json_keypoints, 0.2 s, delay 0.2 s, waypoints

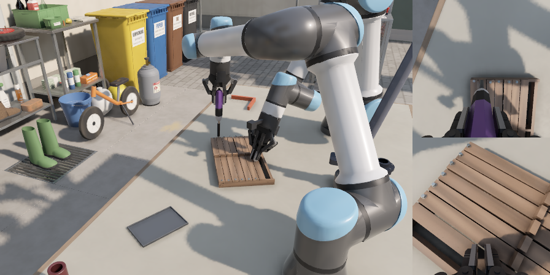R 323 -17 813, 22 38 -90, 87 -50 0, 9. L 507 -134 958, 3 0 -100, -90 -44 -2, 28. Camera 72 1046 1454, 34 -82 -47, -93 -38 -2
{"right": {"points": [296.2, -62.9, 920.8, 310.4, -10.3, 812.9, 335.2, -24.6, 813.0]}, "left": {"points": [504.1, -133.4, 1078.1, 485.7, -144.5, 957.6, 529.2, -123.1, 958.7]}}

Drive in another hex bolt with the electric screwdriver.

{"right": {"points": [296.0, -61.5, 913.5, 309.1, -9.8, 805.0, 334.6, -24.7, 805.0]}, "left": {"points": [503.6, -134.1, 1076.1, 489.1, -143.2, 955.8, 523.4, -126.0, 956.5]}}
